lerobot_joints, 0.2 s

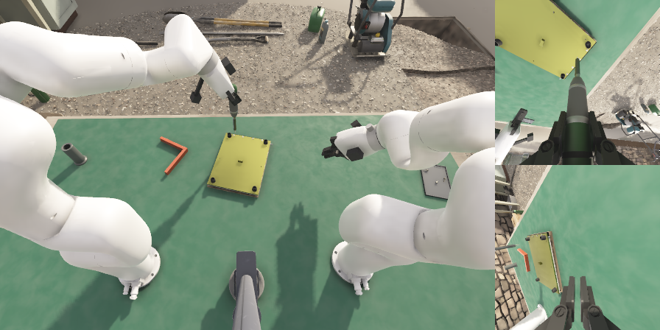R joints -22 -17 9 159 61 49 -36, 397 -295 123, 26 58 -77, -31 -70 -64, 7. L joints 3 2 24 117 25 43 123, 533 38 260, 17 -42 -89, 92 38 0, 29. Camera -90 -1 795, 55 -1 -84, -2 -100 0
{"right_j1.pos": -21.8, "right_j2.pos": -17.1, "right_j3.pos": 8.6, "right_j4.pos": 158.9, "right_j5.pos": 60.8, "right_j6.pos": 49.2, "right_j7.pos": -35.9, "right_grip.pos": 8, "left_j1.pos": 2.8, "left_j2.pos": 2.1, "left_j3.pos": 24.2, "left_j4.pos": 117.2, "left_j5.pos": 24.7, "left_j6.pos": 42.6, "left_j7.pos": 123.5, "left_grip.pos": 33}

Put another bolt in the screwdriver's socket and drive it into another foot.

{"right_j1.pos": -25.8, "right_j2.pos": -16.8, "right_j3.pos": 7.9, "right_j4.pos": 157.7, "right_j5.pos": 54.5, "right_j6.pos": 49.7, "right_j7.pos": -20.1, "right_grip.pos": 10, "left_j1.pos": 1.7, "left_j2.pos": 4.5, "left_j3.pos": 23.0, "left_j4.pos": 117.5, "left_j5.pos": 25.1, "left_j6.pos": 39.7, "left_j7.pos": 122.8, "left_grip.pos": 0}
